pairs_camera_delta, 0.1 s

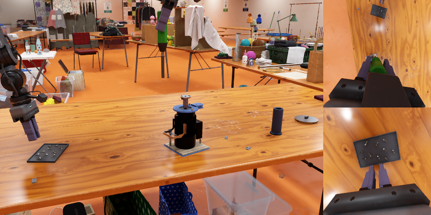R -454 102 1112, 22 94 26, -8 29 -96, 15. L -4 -270 1050, -33 91 24, -5 -27 96, 37. Base. Camera 1236, -1 -96 -29

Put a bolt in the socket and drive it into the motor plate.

R: position x=+0 y=+0 z=+0 rotation rx=+0.0 ry=+0.1 rz=+0.0 | L: position x=-13 y=-3 z=-4 rotation rx=+0.5 ry=-0.9 rz=-0.1 grip=-10 | base forward=+0 left=+0 turn_left=+0.0
